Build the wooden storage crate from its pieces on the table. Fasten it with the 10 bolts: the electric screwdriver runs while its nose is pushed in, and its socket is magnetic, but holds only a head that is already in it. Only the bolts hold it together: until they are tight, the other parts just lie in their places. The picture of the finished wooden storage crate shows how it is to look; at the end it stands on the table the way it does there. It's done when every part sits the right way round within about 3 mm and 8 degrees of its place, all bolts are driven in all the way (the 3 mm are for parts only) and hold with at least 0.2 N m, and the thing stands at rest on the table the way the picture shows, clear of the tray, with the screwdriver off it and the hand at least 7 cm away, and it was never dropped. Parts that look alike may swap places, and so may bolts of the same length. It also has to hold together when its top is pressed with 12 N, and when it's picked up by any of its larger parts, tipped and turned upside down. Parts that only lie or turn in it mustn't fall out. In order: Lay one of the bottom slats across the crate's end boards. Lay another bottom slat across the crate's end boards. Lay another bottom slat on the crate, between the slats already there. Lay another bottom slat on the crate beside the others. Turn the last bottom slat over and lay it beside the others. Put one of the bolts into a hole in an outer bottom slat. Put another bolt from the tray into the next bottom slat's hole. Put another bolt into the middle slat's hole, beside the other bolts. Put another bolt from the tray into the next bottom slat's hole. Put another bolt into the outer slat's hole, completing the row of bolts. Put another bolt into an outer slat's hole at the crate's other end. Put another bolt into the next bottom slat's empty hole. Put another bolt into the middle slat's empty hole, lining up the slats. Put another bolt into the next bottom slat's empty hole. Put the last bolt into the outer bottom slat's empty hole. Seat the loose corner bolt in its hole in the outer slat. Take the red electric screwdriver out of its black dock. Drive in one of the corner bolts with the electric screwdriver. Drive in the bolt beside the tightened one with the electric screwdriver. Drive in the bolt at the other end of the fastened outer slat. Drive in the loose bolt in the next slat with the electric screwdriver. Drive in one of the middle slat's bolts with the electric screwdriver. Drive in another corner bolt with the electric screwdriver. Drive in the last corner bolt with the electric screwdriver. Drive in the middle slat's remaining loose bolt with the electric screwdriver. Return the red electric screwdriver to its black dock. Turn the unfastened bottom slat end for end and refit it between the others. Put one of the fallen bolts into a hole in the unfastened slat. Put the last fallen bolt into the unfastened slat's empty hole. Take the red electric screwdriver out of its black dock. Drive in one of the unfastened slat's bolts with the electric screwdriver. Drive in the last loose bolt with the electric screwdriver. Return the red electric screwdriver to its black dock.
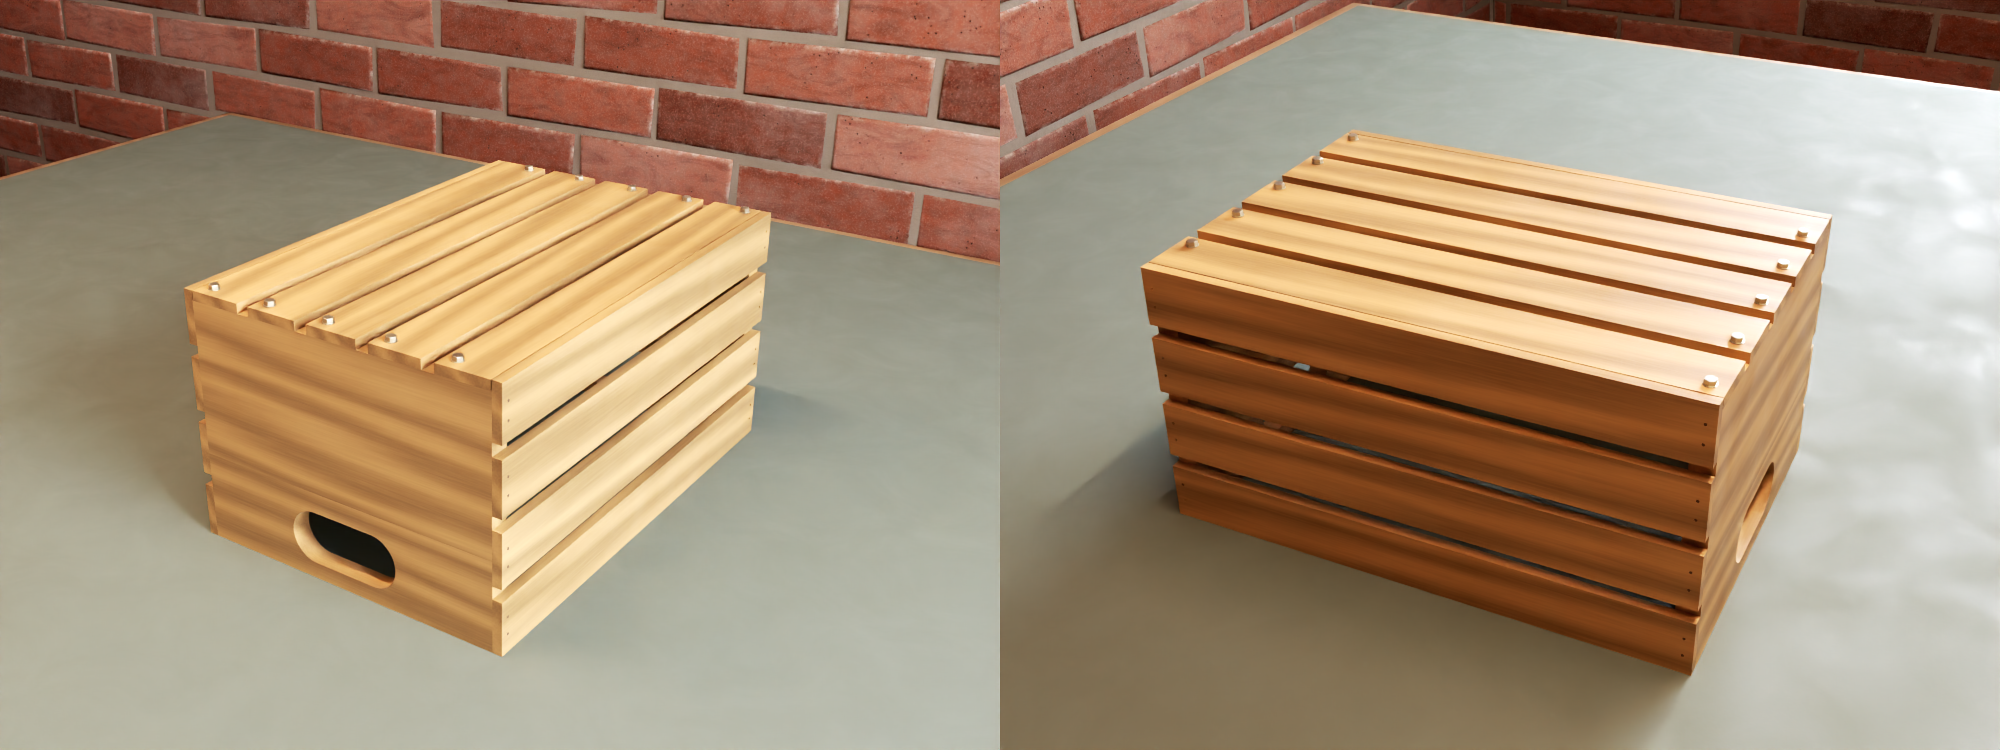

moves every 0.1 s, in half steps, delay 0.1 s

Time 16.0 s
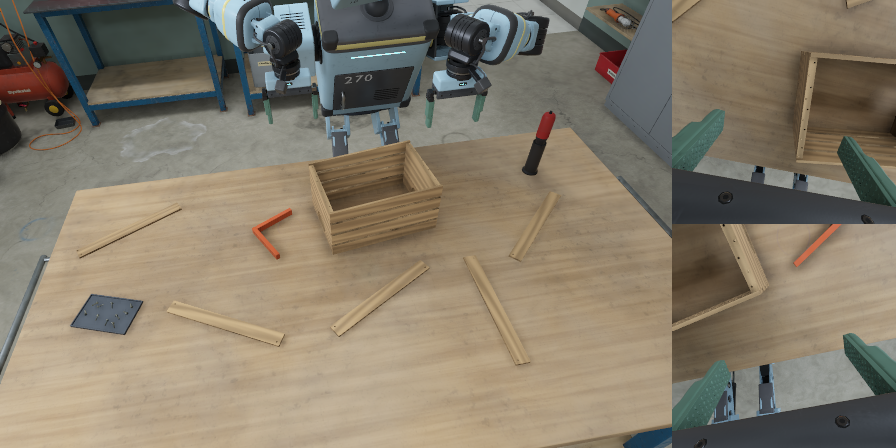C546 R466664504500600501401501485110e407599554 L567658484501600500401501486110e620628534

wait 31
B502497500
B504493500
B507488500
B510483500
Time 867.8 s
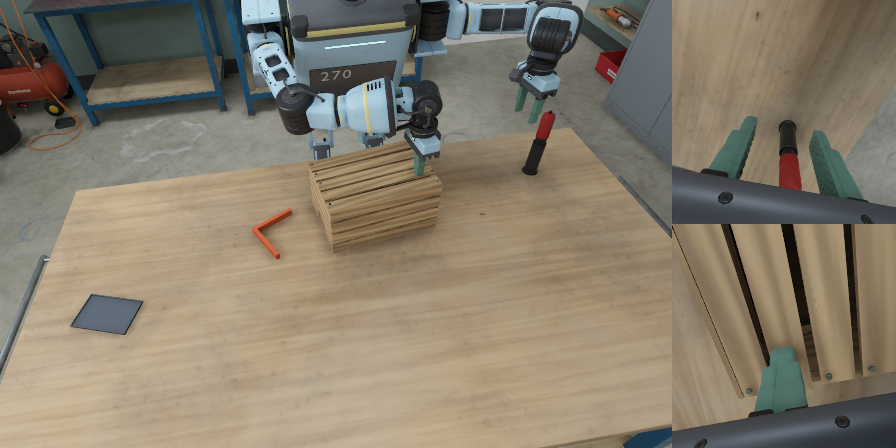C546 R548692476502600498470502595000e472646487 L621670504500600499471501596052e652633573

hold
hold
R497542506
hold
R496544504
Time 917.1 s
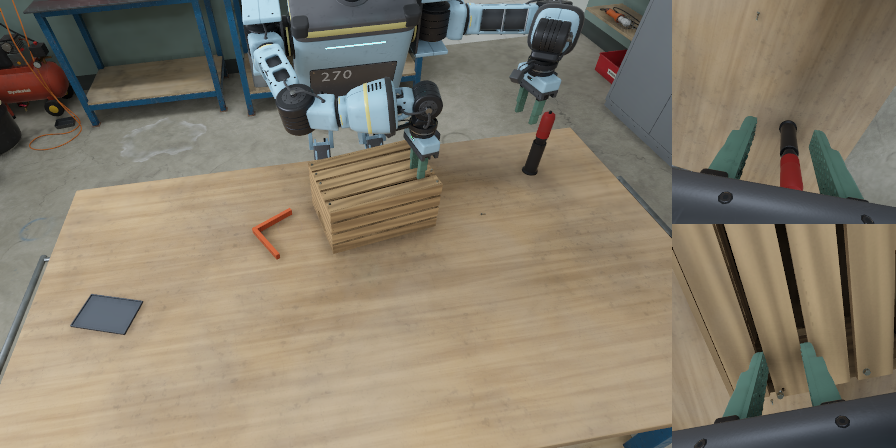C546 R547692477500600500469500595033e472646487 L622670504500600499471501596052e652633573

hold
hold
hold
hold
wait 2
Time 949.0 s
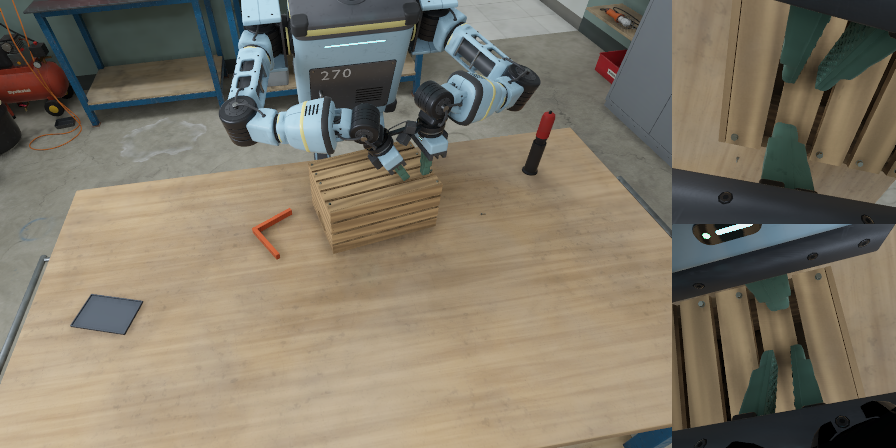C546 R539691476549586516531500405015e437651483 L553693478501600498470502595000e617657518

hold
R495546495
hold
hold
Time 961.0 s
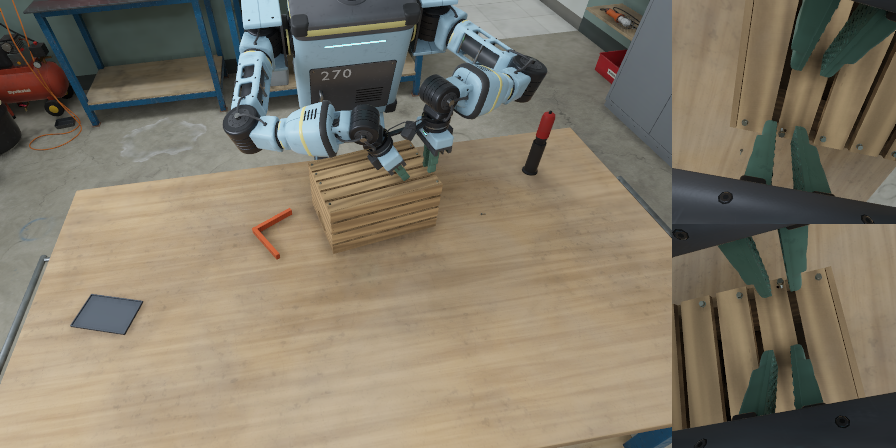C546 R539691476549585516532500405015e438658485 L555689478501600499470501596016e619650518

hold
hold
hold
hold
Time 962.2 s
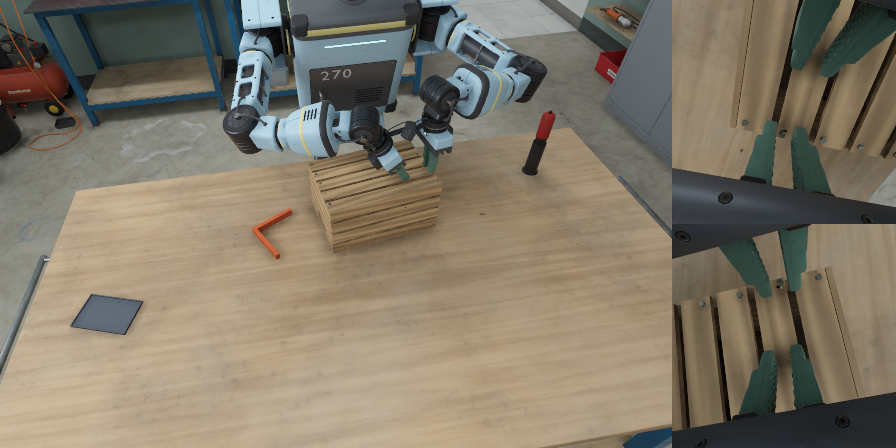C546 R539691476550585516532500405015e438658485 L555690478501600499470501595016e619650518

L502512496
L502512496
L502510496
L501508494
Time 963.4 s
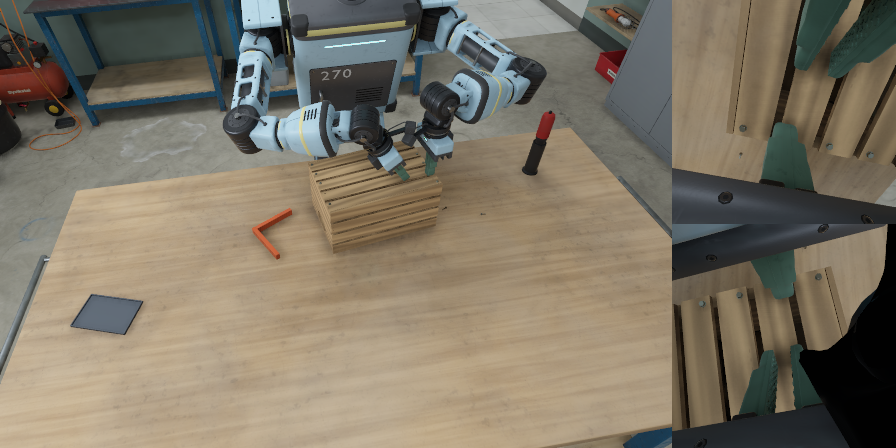C546 R539691476549585516532500405015e438658485 L556693477501600499470501596000e620652519

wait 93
R496542496
R498534496
R498524496
R498516496
R500510496
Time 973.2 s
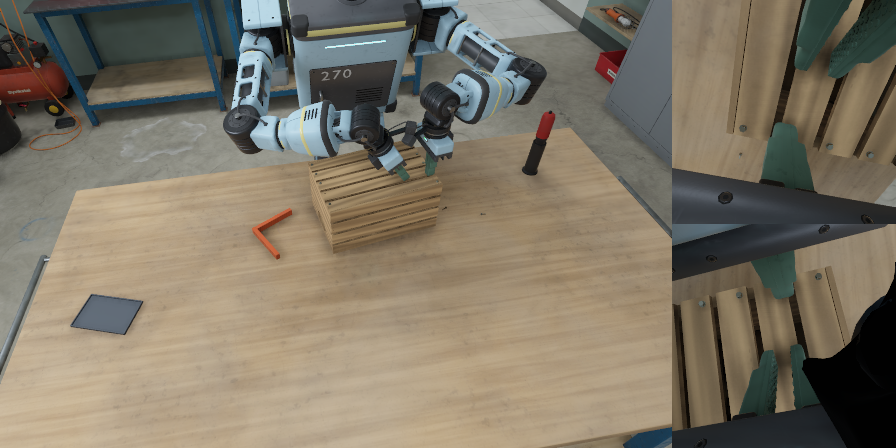C546 R539691476549586516532500405015e438658485 L556693477501600499470501596000e620652519

R500508496
R500506498
hold
R502504500
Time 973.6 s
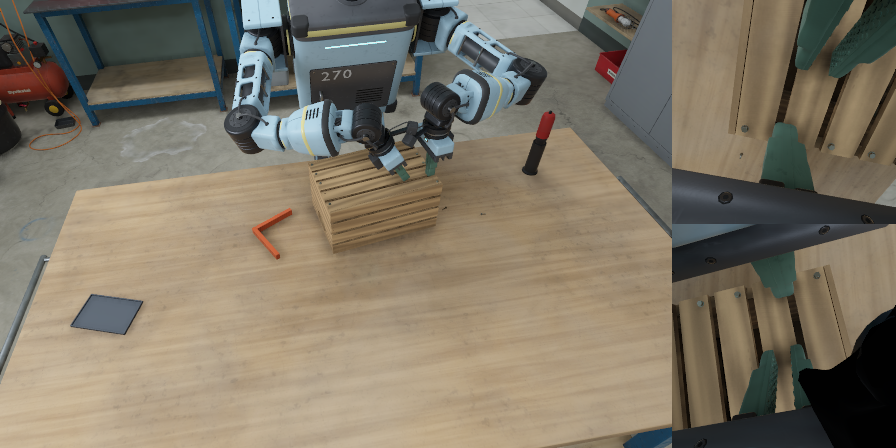C546 R539691476547587516531501405015e439657485 L556693477501600499470501596000e620652519

hold
R500504500
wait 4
Re510542513
hold
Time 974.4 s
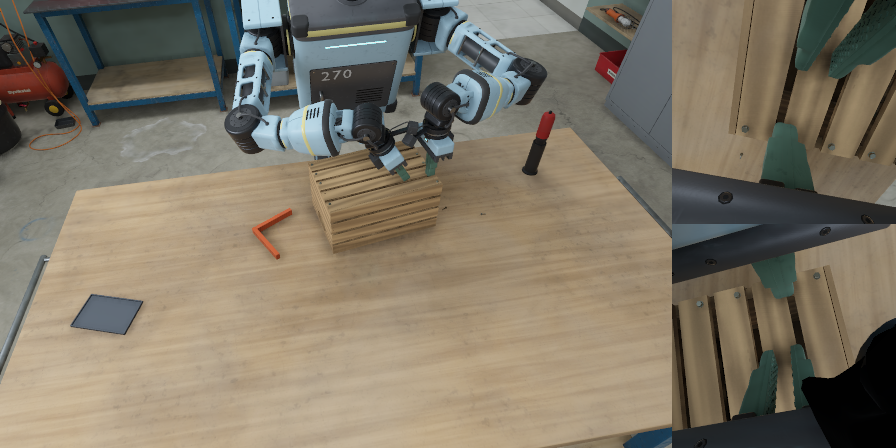C546 R539691476547587516531501405015e439657485 L556693477501600499470501596000e620652519

R500502500500500500504 L500502500
R500488500 L502486500
R494468499500500502497 L504464500e506468497
R468458502498500504500 L517438506e519440504
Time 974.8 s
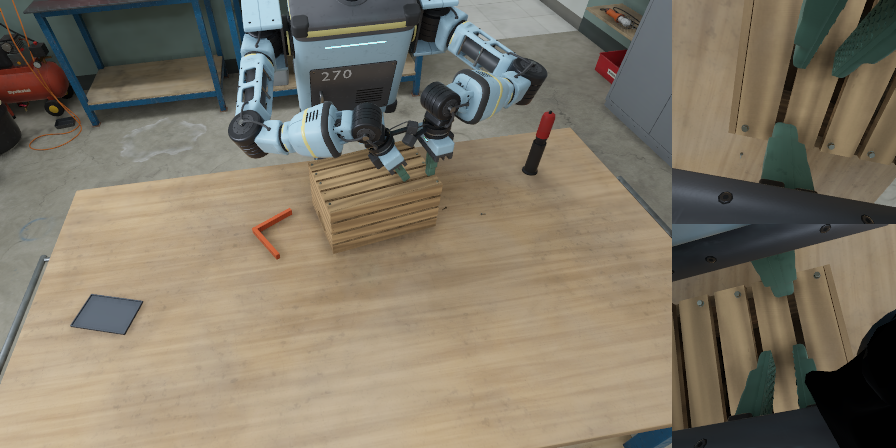C546 R539691476547587516531501405019e441662486 L556693477501600500470501596000e620651519

R434464504497500508500 L534420514500500500514e532424516
R412472504497500512500 L544418517500500500512e537430526
R404482503496500515500 L550422516e538432532
R400488504496500515500 L542440515
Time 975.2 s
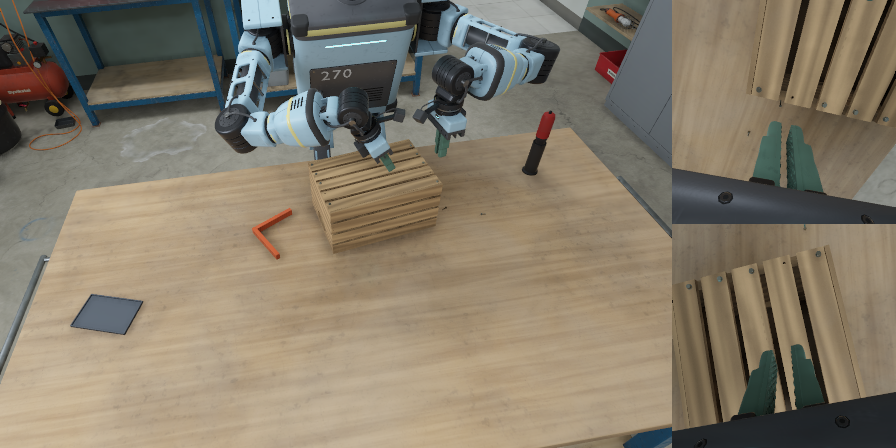C546 R527682476542590514531501405016e432656486 L563676479501600499470501595013e626637522

R398486504496500515500 L529458511
R398486504496500515500 L515478506
R398488504498500514500 L504492502
R398488504498500514500e429474526 L500500500
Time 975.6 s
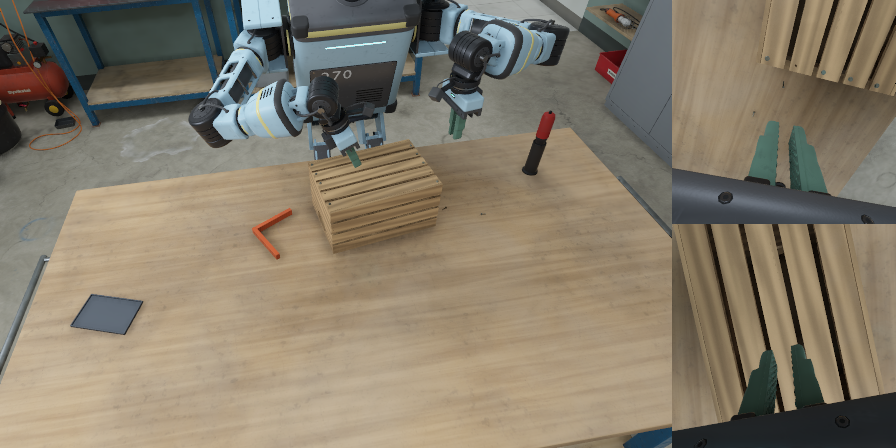C546 R504679477532594510531500405016e415653488 L570666482500600499470501595012e630630526

R398486504496500515500
R398484504496500517500
R400486502498500516500
R400486502498498514500
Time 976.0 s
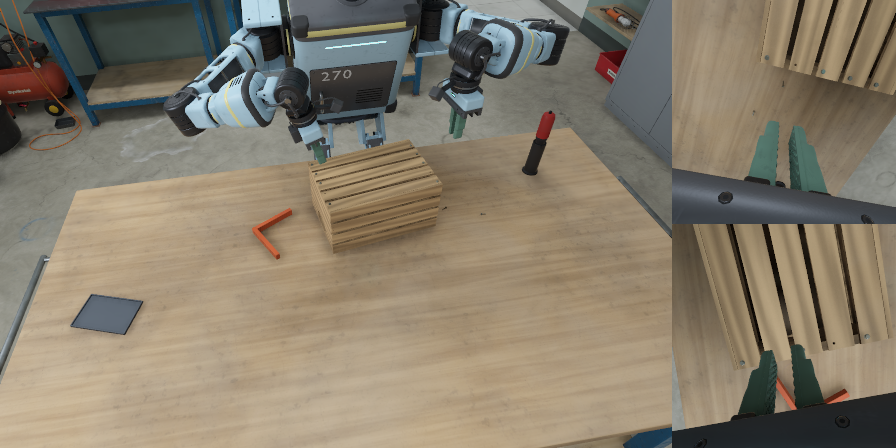C546 R485676478523597508530500405016e400648495 L570666482500600499470501595012e630630526

R398486502496498515500
R398484504496500515500
R400484506496500515500
R404484505496500515500
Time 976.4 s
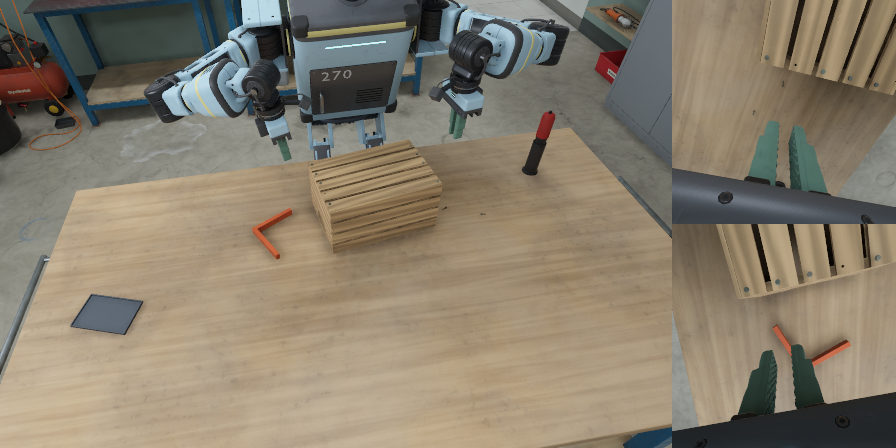C546 R459673478511599504531501405016e386644505 L570666482501600499470501595012e630630526

R408486503498500514500e456476551
R428490502497500512500
R450494502
R474498501500500504500
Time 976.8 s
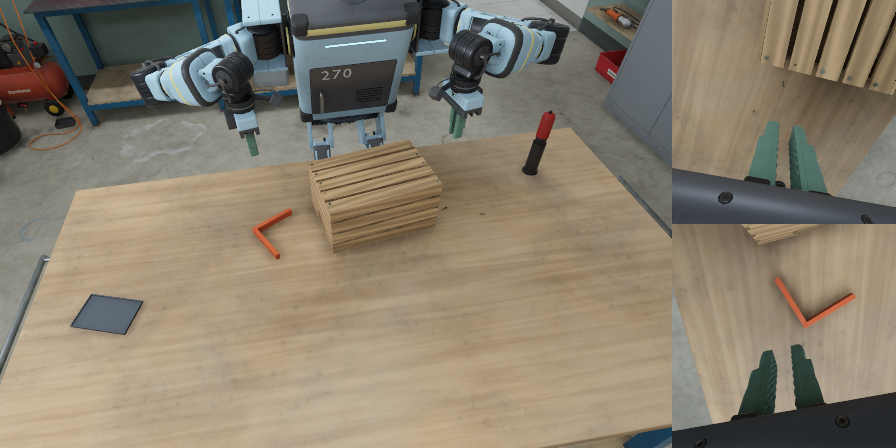C546 R440669479501600501531501405016e376639516 L570666482501600499470501595012e630629526

R492498499
hold
hold
hold
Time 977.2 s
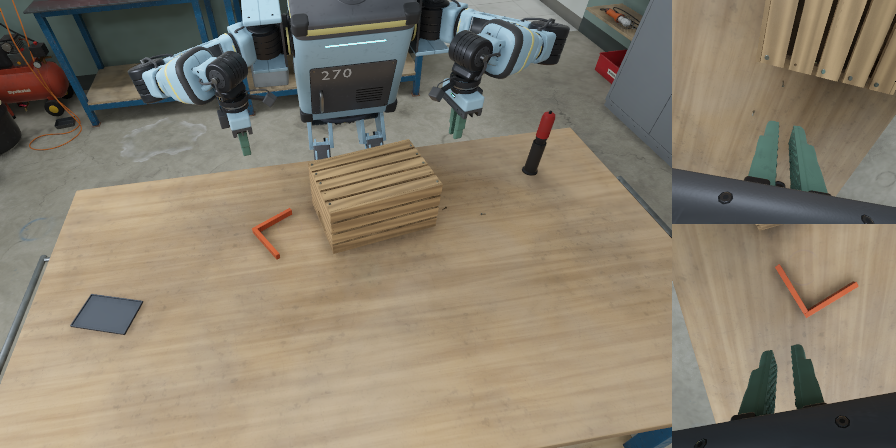C546 R437669479500600501531502405016e375639518 L570666482501600499470501595012e630629526

hold
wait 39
L500512500500500502500
L502532500498500504500
L504558502499500506500
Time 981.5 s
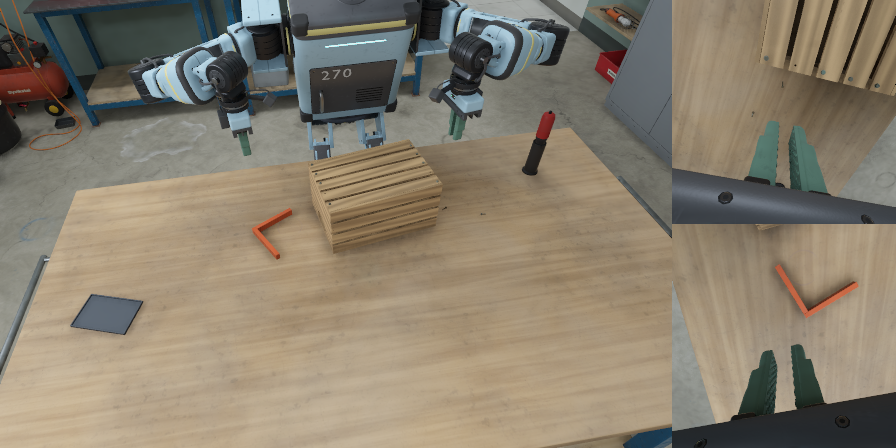C546 R437669479500600501531501405016e375639518 L570668482500600499470501595012e630630526

R500500500 L502582502499500508500
L502594502497498508500e519542524
L504598504495498511500
L504598502495498511500
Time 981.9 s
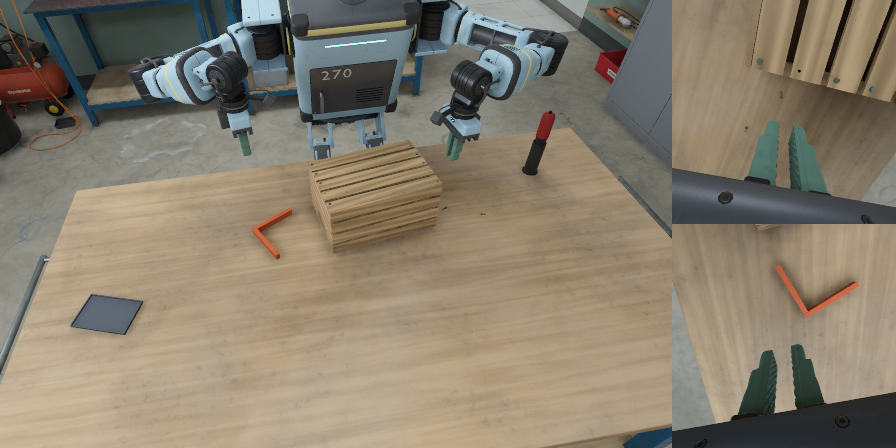C546 R437669479500600502531502405016e375639518 L570686482494600497469501595012e634638530

L504600502497500510500
L504600500497500510500
L504598502495498511500e509538521
L502594502495498509500
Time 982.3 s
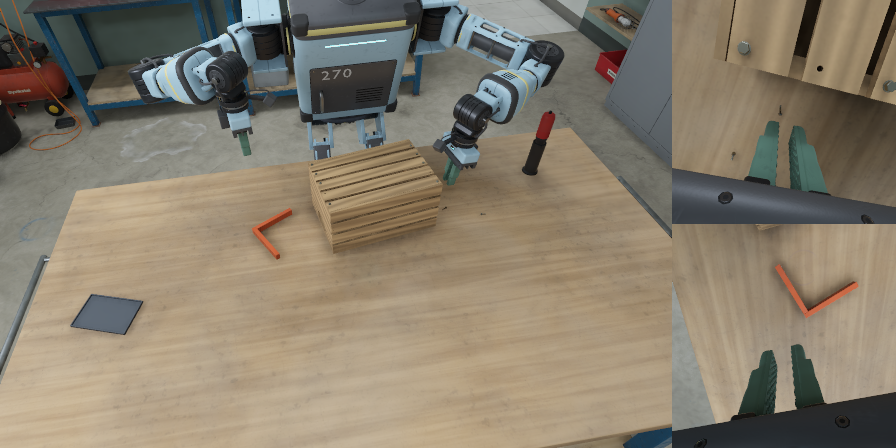C546 R437669479500600501531501405016e375639518 L571709482486599495469500595012e636649536

L502588500497498506500
L498570498499498506500
L496550498
L496528498498500500500
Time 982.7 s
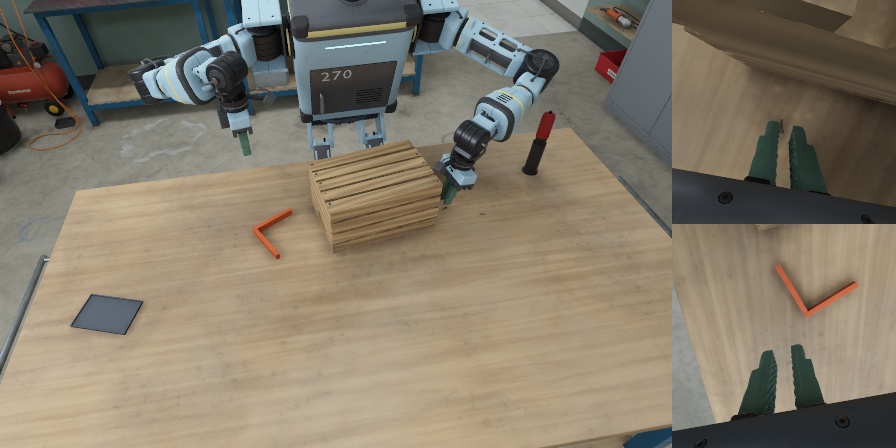C546 R437669479500600501531501405016e375639518 L571726482481598493468500595012e636657539

hold
hold
L500500500
hold
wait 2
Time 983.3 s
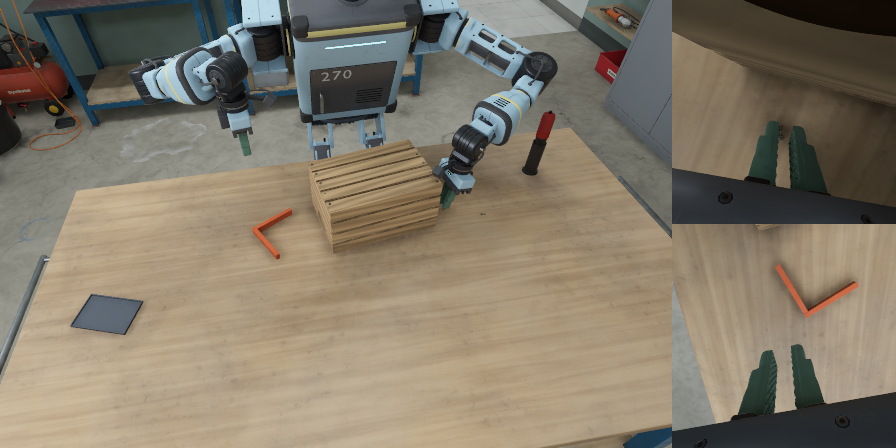C546 R437669479500600501531502405016e375639518 L571728482481598492468501595012e636658539

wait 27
L498506498500490500500
L498514496500480500500
L497516494500476500500
L497514494500478500500
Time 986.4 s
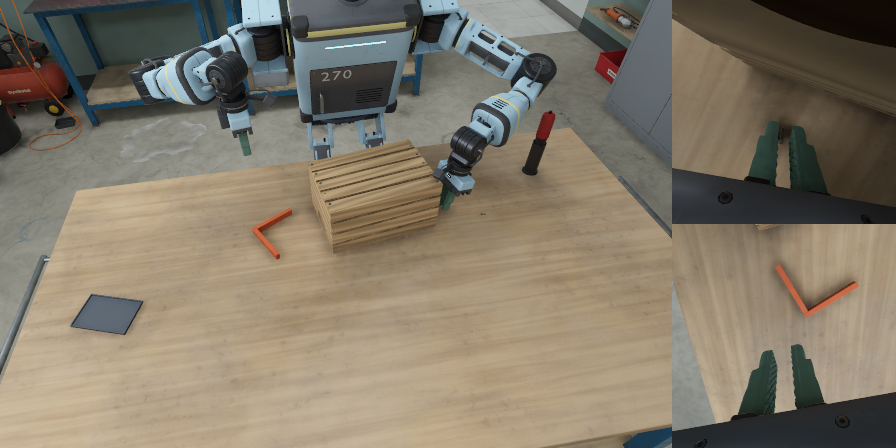C546 R437669479500600501531502405016e375639518 L571730482482598491459501591012e635659539

L498512498500486500500
L498510500
L498506500
L498504500
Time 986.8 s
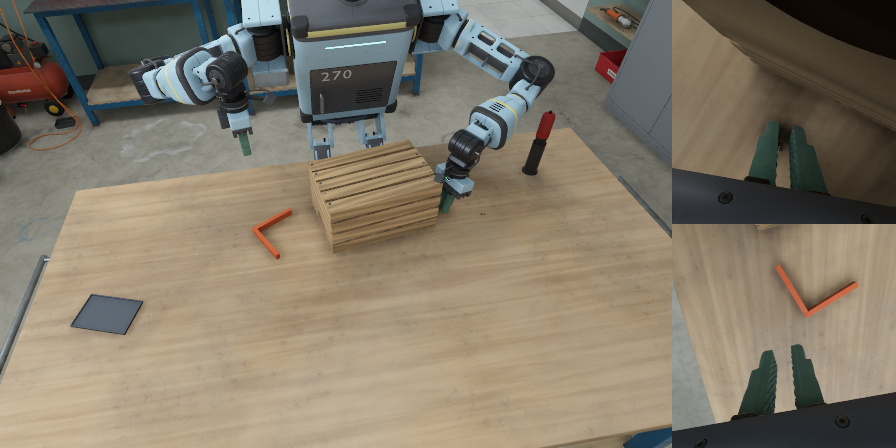C546 R437669479500600501531501405016e375639518 L570733481483598489451501587012e634661539

L500504500500500500488
hold
hold
hold
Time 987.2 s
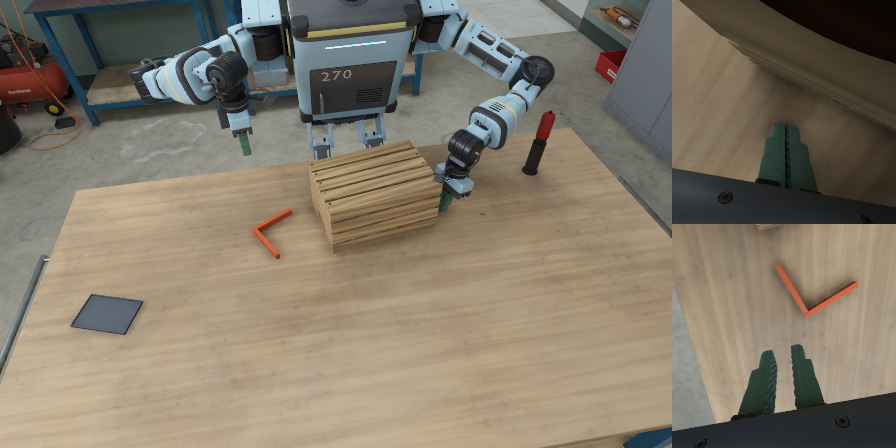C546 R437669479500600501531501405016e375639518 L570733481483598489451501587001e634661539

hold
hold
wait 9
R504500500 L500496500
R516502500500502498500 L500476500e504482498
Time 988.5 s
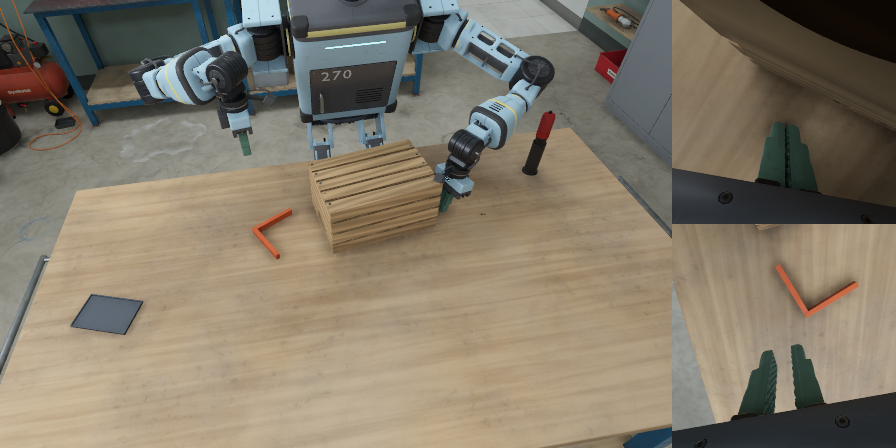C546 R437669479500600501531501405016e375639518 L570733481483598489451501587002e634661539

R528502501500504496500 L498448498
R543502503499506492500 L498422500
R555502504499508490500 L498406500
R565502504499510490500 L500398498
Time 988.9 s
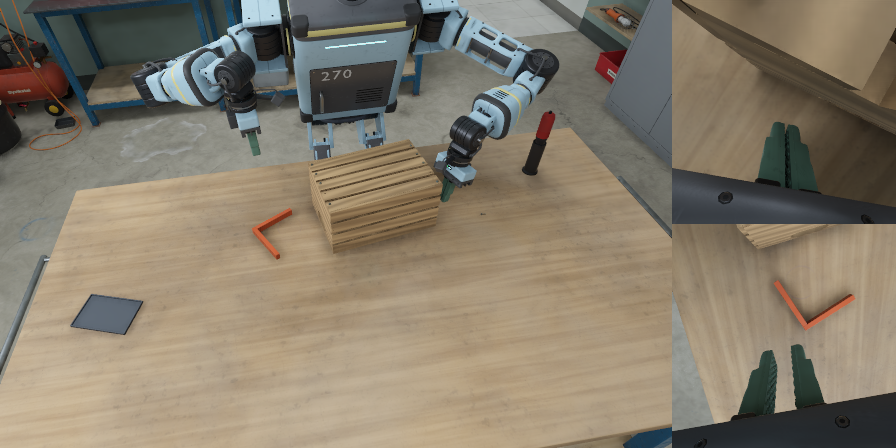C546 R444670480504600501527500404016e377640515 L570719481483598489451501587002e636656538

R571504504501510488500e528504466 L500398500
R573506504501508488500 L500398500
R573504504499510488500 L502402500504496502500e503454492
R573502506499510488500 L506412501510484501500
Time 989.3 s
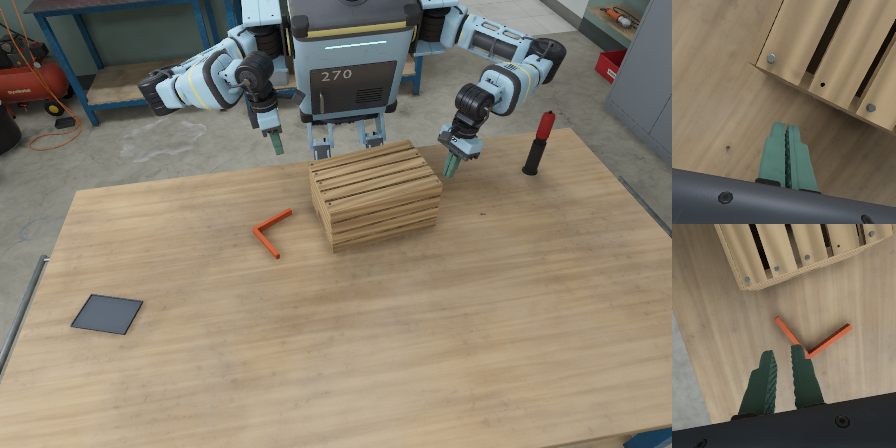C546 R458670480511599500521498402016e384642507 L570699481483598489451501587002e638648538

R573502506500510486500 L508432501518472500500
R573504506500510486500 L510464501522464501500
R573504504499510488500 L510490503525460503500
R573502504499508488500 L511500505526458501500
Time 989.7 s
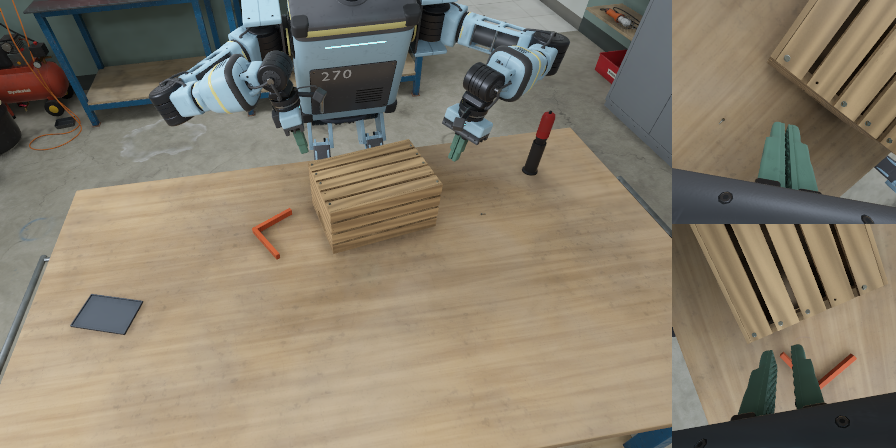C546 R476671482521598498512496401016e392644500 L572685481483599499432489573002e637641535

R573502504499508488500 L510502503526458501500
R571502504501510488500 L508502503526458501500
R571502504500510486500e542506477 L508502503526458501500
R571502504498510486500 L508502503524456501500
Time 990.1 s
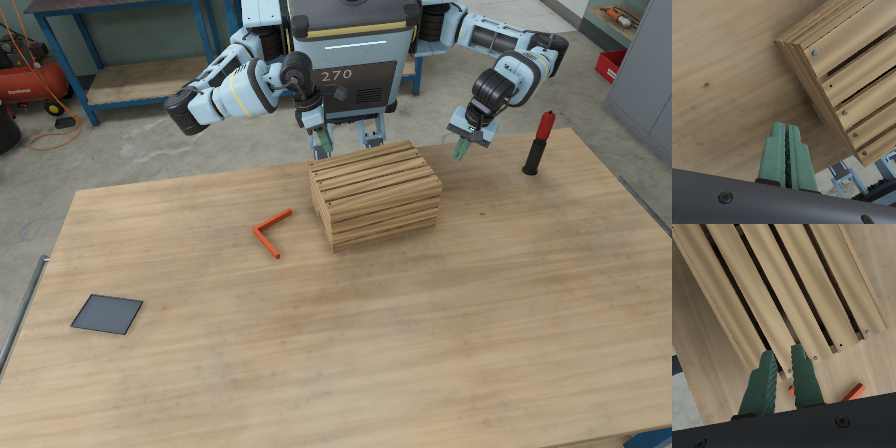C546 R492671482530595496504495400016e402647493 L574685482480597513413476543002e636641533

R571502504499510488500 L510502503524456501500e502496502
R573502506499510488500 L510502503525458503500
R573502504499510488500 L508502501527458503500
R573502502501510488500 L508502501526458501500
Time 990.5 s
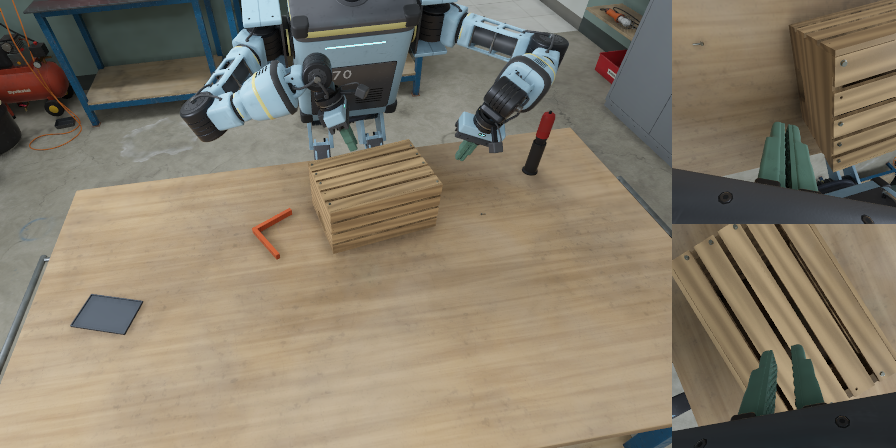C546 R508672483538592492496494400016e413649488 L576685483472593523405470507002e636641533

R573504504500508486500 L506500501524458501500
R571504504498510486500 L508500503525458503500
R571502504499510488500 L508500501527458503500
R573502504499510488500 L508502499526458501500
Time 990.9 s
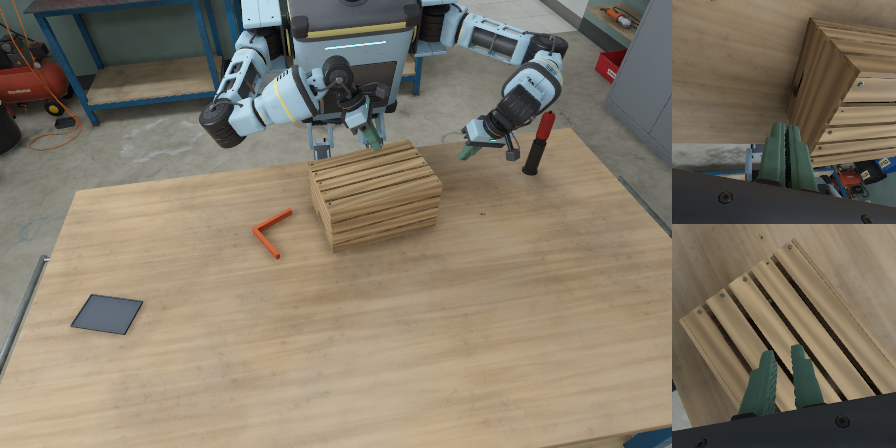C546 R524673484546588489487494401016e425652485 L578685483462587531409471470002e636642534

R573502502498510486500 L508502499524458501500
R571502502499510488500 L508500501524456501500e510498513
R571500504499510488500 L506500499526456501500
R571500504498510486500 L508500499527458503500
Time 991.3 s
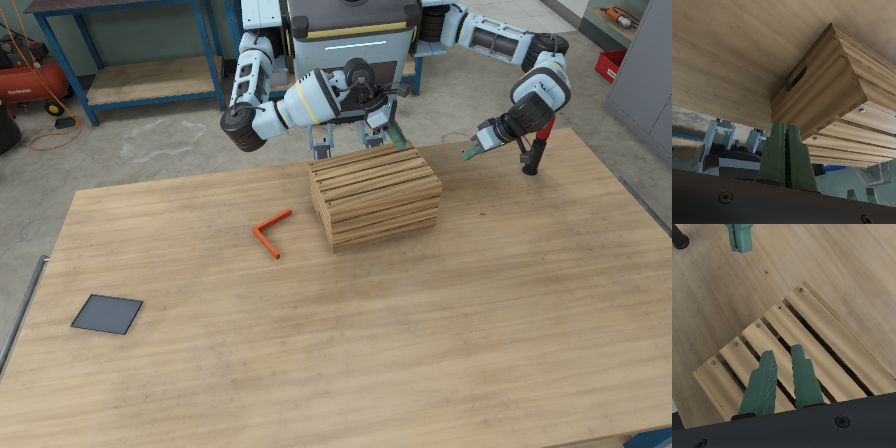C546 R538673484552584485481495402016e438655484 L579686483452581533423478441002e637643536

R571502502500510486500 L508502499525458503500
R571500502501508488500e553504504 L508500497524458501500
R573500504499508488500 L506500497522462501500
R571502504499510488500 L506500497518468502500
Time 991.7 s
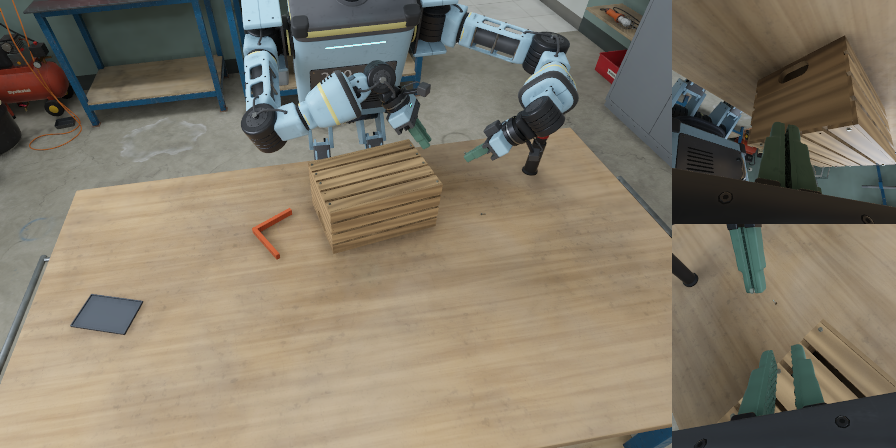C546 R556673485559578481472497404016e450657485 L581686483439574530450493414002e639644539

R569504504499510488500 L504502500514478500500
R569504502499510488500 L502500500506490499500
R563508501499508490500
R550516496499504492500
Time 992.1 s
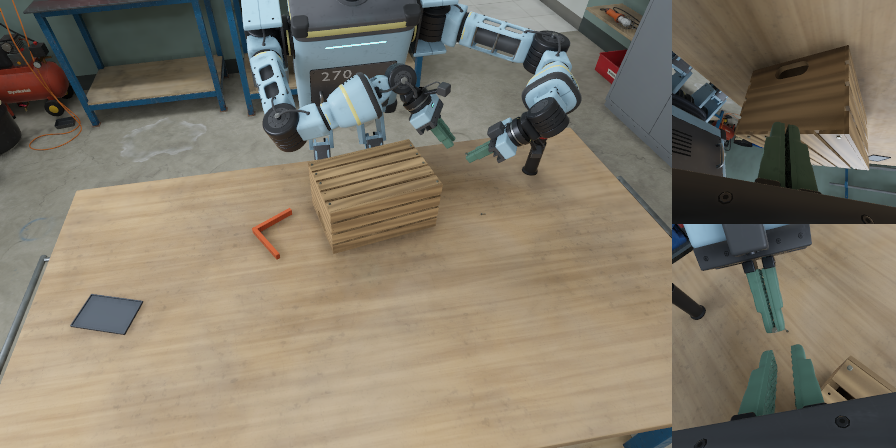C546 R572674485564573476465499406016e463659487 L582686483435571527462500407002e641644542

R536520494500502496500
R523518493
R513512494
hold
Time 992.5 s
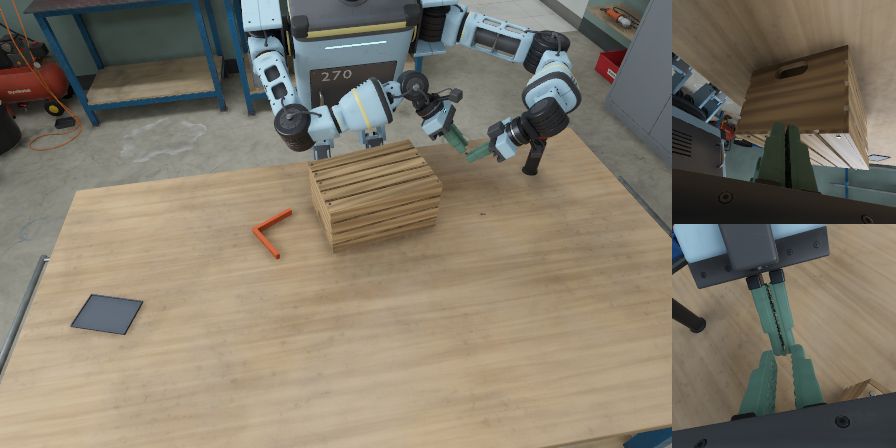C546 R579678484565572475463500407016e469661490 L582686483435571527462500408002e641644542

R500502500
hold
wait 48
R502502500
R508508497500500498500
